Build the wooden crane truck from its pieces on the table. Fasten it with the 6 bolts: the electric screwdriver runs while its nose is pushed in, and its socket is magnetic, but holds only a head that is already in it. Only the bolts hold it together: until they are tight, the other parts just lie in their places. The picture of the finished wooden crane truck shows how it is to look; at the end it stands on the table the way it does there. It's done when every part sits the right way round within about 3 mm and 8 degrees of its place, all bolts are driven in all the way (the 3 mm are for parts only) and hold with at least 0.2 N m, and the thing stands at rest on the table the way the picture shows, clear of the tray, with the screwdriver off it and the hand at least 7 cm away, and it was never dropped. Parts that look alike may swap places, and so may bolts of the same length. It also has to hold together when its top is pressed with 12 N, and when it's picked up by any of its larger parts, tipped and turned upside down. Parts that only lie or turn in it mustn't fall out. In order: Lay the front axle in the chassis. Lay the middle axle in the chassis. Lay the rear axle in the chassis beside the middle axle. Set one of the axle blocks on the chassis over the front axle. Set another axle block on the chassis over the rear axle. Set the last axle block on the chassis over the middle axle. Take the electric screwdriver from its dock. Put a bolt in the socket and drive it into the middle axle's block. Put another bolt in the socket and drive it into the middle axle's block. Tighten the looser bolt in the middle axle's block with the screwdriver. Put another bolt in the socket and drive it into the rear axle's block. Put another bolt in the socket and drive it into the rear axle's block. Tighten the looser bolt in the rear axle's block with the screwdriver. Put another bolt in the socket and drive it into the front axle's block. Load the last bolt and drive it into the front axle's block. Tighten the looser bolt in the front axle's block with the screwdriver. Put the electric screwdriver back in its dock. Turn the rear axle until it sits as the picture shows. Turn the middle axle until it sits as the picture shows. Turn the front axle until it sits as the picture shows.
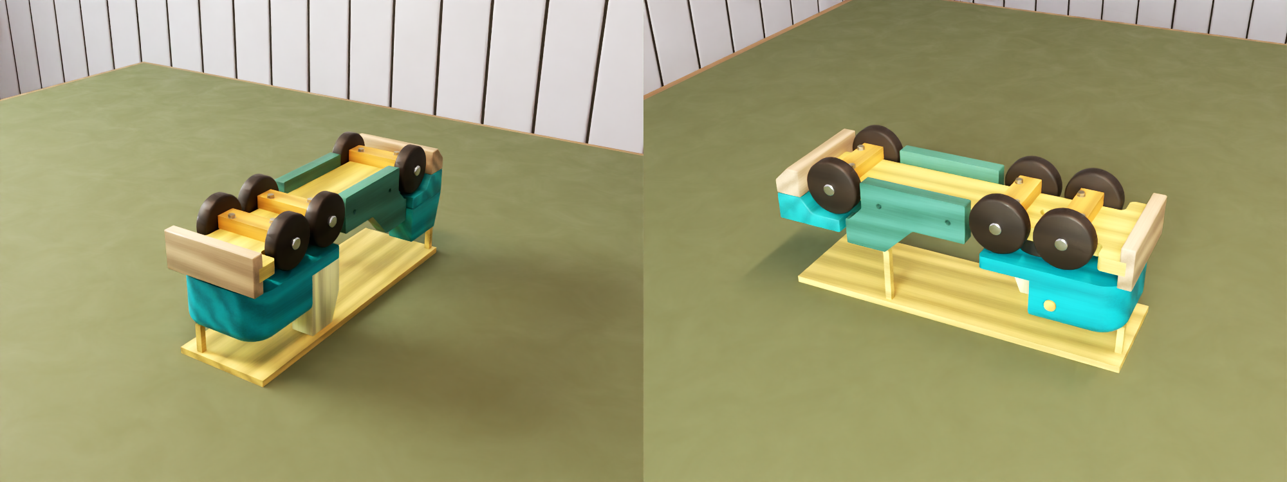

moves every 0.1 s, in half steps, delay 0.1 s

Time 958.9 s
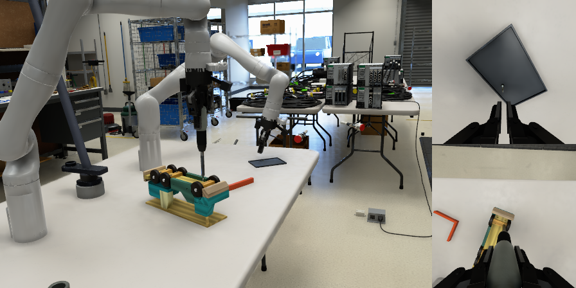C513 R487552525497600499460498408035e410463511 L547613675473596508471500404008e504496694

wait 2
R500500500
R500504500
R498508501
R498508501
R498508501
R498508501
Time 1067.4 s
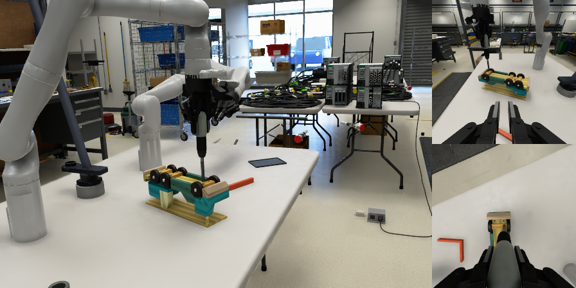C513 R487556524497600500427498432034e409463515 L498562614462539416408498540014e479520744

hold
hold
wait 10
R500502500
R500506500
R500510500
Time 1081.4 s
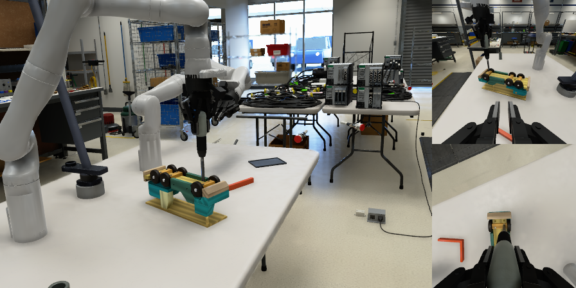C513 R487555524497600500427498432034e409463515 L498562614462539416408498540014e479520744

R500486500
R502486499
R502486499
R500486500
R497486499
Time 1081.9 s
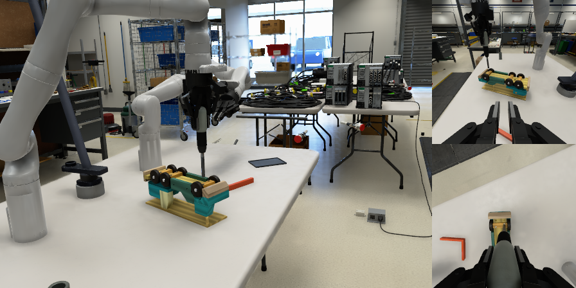C513 R487552524497600500427498432034e409463515 L498562614462539416408498540014e479520744

R500486500
hold
hold
hold
hold
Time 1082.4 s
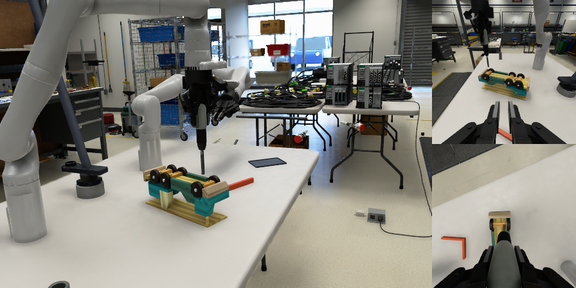C513 R487551524496600500427498432034e409463515 L498562614462539416408498540014e479520744

hold
hold
R500492500
R500488500
R500488500
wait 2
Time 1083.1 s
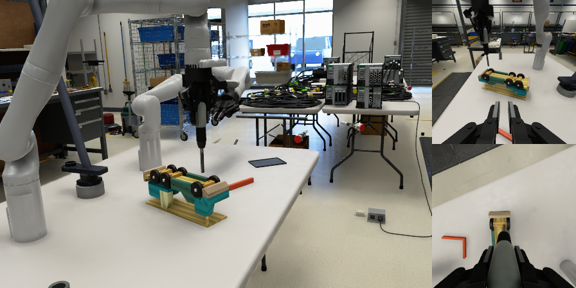C513 R487549524496600500427498432034e409463515 L498562614462539416408498540014e479520744

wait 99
R495500491 L496502493503500501500
R486500477 L489506479507498502500
R476498455 L480510465514494504496
R464496436 L478512459526490508500
R453498419500498500500 L475512456535486511500
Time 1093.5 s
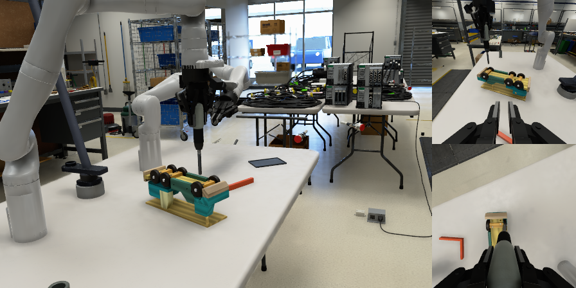C513 R484549518497600500427498432034e404460512 L495564609463545418407492537014e481510738

R451498411500496500500 L474512454538482512500
R448498410 L472512455540480512500
R446496409500496500500 L471512453539480510500
R446496409 L471512453539478508500
R450496407500498500500 L473512452539476508500
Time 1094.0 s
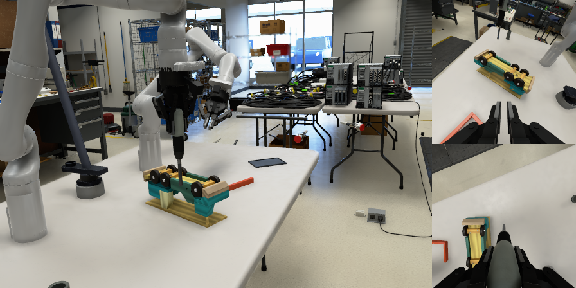C513 R470549494497600500429498429034e391455505 L488568596469568433405472515010e477480712

R451498411499498503500 L472510455538476506500
R452496415498498501500 L475510456535476505500e443414369
R455496422500496500500 L476510460533476504500
R457498428 L479510463528478501500
R461498435 L481510468525478500500
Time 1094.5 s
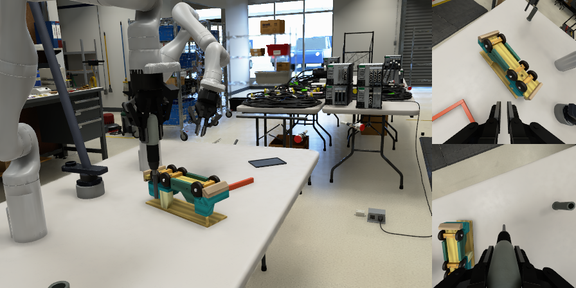C513 R458549473497600500431498428034e385454501 L482571585476584451407466487010e467462685

R464496438498498501500 L481508468525480500500
R466498438 L481508468525480498500e464478419
R467498439500498500500 L482510470523480499500e463482422
R467498439500498500500 L483508470522480497500
R466500438 L484510472521480495500e475494432
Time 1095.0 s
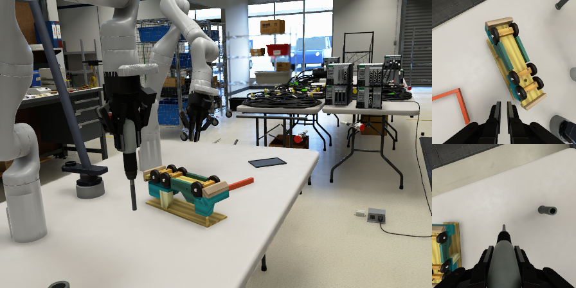C513 R448549454497600500432498426034e382454497 L477575576484594470413472460010e458456659

R467500439500498500500 L482510470521480495500
R465500440 L482512470521478495500e483502432
R467500439498498501500 L482514470521478495500e482504428
R466502438498498501500 L482516472521478493500
R463502434500498500500 L482520472523478492500e485512425
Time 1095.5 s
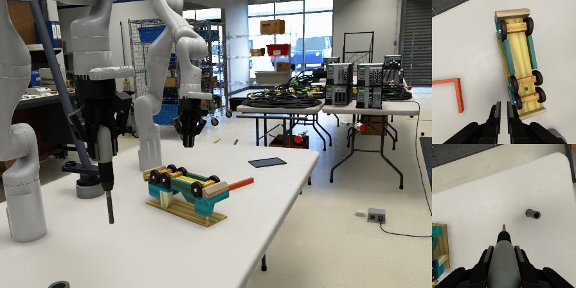C513 R439549438497600500434498425034e383454492 L472578569492599487422486439010e454456642

R457502424500498500500 L481532468523478492500e479516412
R452506415500496500500 L482542470518482492500
R449510412 L487542481511490494500
R452518419500498500500 L495532491
R464526436 L500518500
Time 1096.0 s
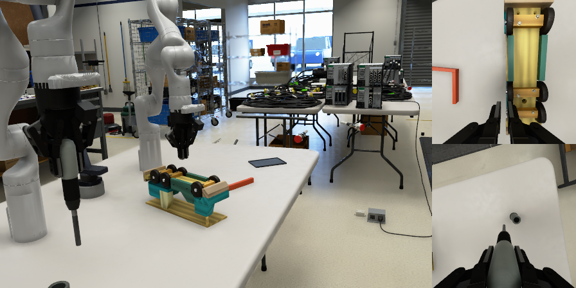C513 R427552417497600500436498423034e385458481 L469587562499600501432500426010e452461625

R477530457
R489532479
R496528495 L500500500
R499516503
R501502502
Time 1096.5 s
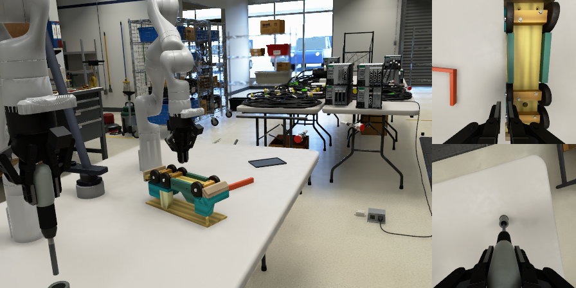C513 R422560409497600500436498423034e386459476 L469588562499600501432500427010e452461625

hold
hold
hold
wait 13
R500500500
R500514500
